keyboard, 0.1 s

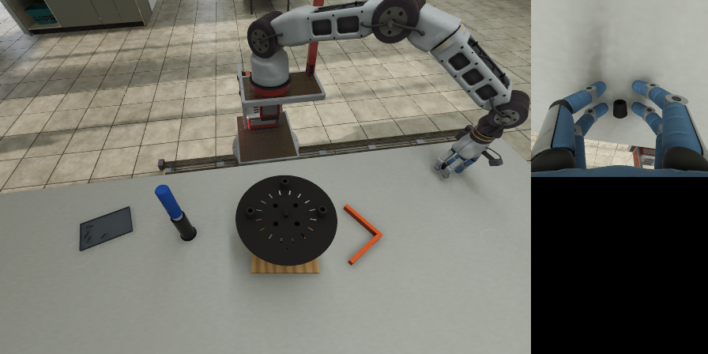R 618 653 540, -2 100 5, -93 0 -37, 36, tips 18 -26 146, 18 26 147, -18 26 147, -18 -26 147. Base. Camera 672, -2 78 62, 100 3 0

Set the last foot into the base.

> f1
